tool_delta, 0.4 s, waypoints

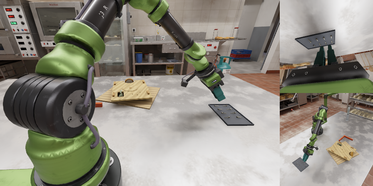R 327 246 482, 60 80 1, 2 -3 100, 13. Camera 314, -1 43 90, 100 1 0

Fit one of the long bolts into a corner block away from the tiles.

R497493513497498492500
